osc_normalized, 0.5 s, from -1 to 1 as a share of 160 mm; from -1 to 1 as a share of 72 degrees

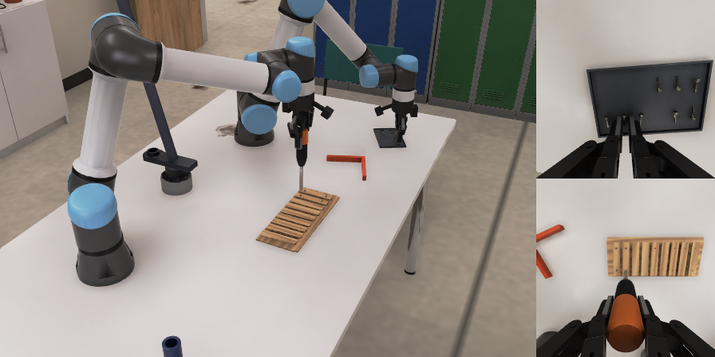R 393 106 217, 2 1 -100, -2 -100 -1, 33. L 559 611 28, 0 1 -100, -40 92 1, 8. Camera 1014 -1300 1013, -40 76 -52, 89 45 -2

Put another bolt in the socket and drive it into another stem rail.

[0.000, 0.000, 0.000, 0.000, 0.000, 0.000, 0.66, -0.005, -0.004, -0.006, 0.000, 0.000, 0.000, 1.00]
